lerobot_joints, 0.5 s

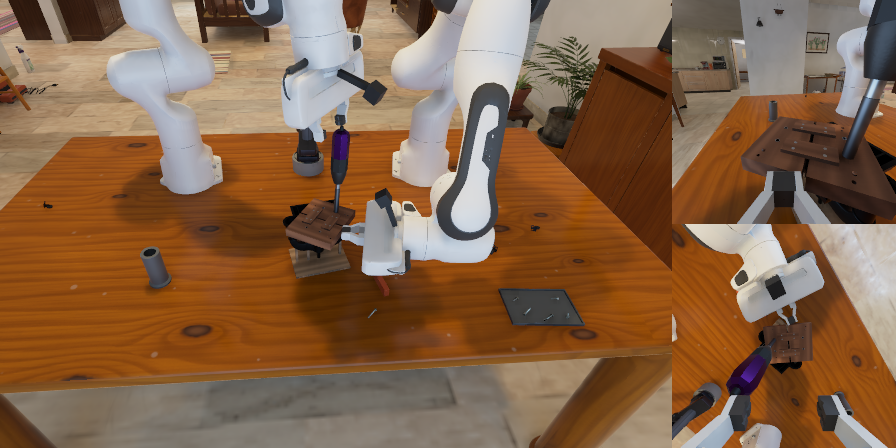R joints 22 -1 22 117 5 57 -13, 465 43 365, 4 12 -99, 81 -58 -4, 56. L joints -1 33 11 127 86 85 21, 501 77 144, -18 -98 0, -98 18 0, 0. Camera 1118 3 669, -78 6 -63, 7 100 1
{"right_j1.pos": 22.1, "right_j2.pos": -1.1, "right_j3.pos": 21.7, "right_j4.pos": 116.6, "right_j5.pos": 4.5, "right_j6.pos": 57.4, "right_j7.pos": -12.6, "right_grip.pos": 70, "left_j1.pos": -1.2, "left_j2.pos": 33.1, "left_j3.pos": 10.9, "left_j4.pos": 126.6, "left_j5.pos": 85.8, "left_j6.pos": 85.4, "left_j7.pos": 21.0, "left_grip.pos": 0}

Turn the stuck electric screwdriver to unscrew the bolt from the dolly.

{"right_j1.pos": 22.1, "right_j2.pos": -1.1, "right_j3.pos": 21.7, "right_j4.pos": 116.6, "right_j5.pos": 4.5, "right_j6.pos": 57.4, "right_j7.pos": -12.6, "right_grip.pos": 70, "left_j1.pos": 0.3, "left_j2.pos": 35.9, "left_j3.pos": 11.1, "left_j4.pos": 121.1, "left_j5.pos": 79.3, "left_j6.pos": 87.7, "left_j7.pos": 24.2, "left_grip.pos": 0}
